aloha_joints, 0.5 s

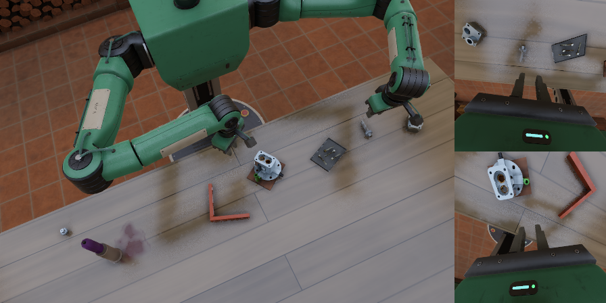R joints 96 26 -92 123 -86 87 -119, 422 -38 147, 0 1 -100, 57 -82 0, 22. L joints 88 67 -81 101 97 -109 31, 516 423 175, -23 3 -97, -9 -100 -1, 24. Torso joints 535. Camera 897 -158 1062, -45 10 -88, 39 92 -9
[1.538, 1.162, -1.412, 1.769, 1.696, -1.906, 0.543, 0.22, 1.674, 0.459, -1.612, 2.138, -1.500, 1.522, -2.077, 0.20, 0.535]

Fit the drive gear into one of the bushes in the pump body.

[1.385, 1.090, -1.504, 1.578, 1.607, -1.833, 0.356, 0.22, 1.667, 0.509, -1.619, 2.201, -1.507, 1.521, -2.065, 0.20, 0.539]
